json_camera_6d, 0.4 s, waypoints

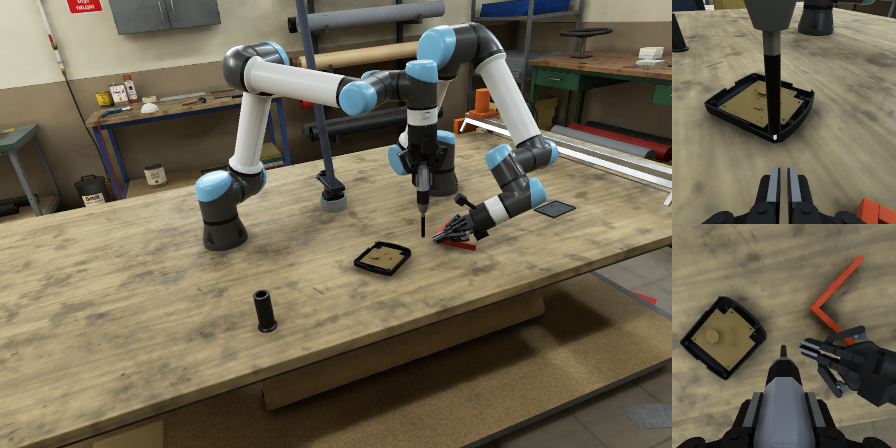R 236 -128 1179, 10 89 44, 98 -15 9, 31. L 309 38 1265, -83 45 32, 9 -46 88, 6. Camera 684, -9 -89 -45
{"right": {"position": [0.236, -0.128, 1.179], "rotation": [-0.149, -0.428, 0.891, 0.984, -0.154, 0.091], "gripper": 0.031}, "left": {"position": [0.309, 0.038, 1.265], "rotation": [-0.544, -0.764, -0.346, 0.088, -0.463, 0.882], "gripper": 0.006}}

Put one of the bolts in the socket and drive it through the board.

{"right": {"position": [0.154, -0.090, 1.133], "rotation": [-0.148, -0.430, 0.891, 0.984, -0.150, 0.092], "gripper": 0.022}, "left": {"position": [0.247, 0.040, 1.272], "rotation": [-0.556, -0.760, -0.337, 0.090, -0.459, 0.884], "gripper": 0.008}}
